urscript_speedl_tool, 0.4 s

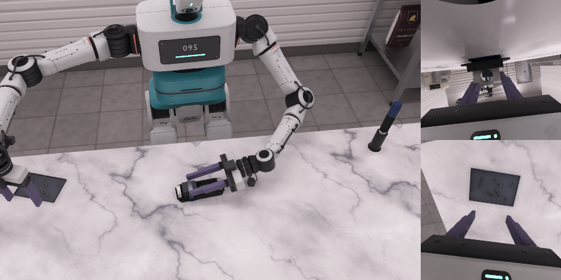R -596 1009 620, 0 100 0, 98 0 -20, 90. L -57 1014 683, -95 22 -22, 23 0 -97, 53. Base. Camera 1821, 0 76 66, 100 0 0

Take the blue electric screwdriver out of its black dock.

speedl(in_tool([0.000, 0.000, 0.000, 0.00, 0.00, 0.00]), a=5) # right
rq_move(75) # right
speedl(in_tool([-0.076, -0.007, -0.067, -0.01, 0.16, 0.03]), a=5) # left
rq_move(131) # left
set_base([0.000, 0.000, 0.000])
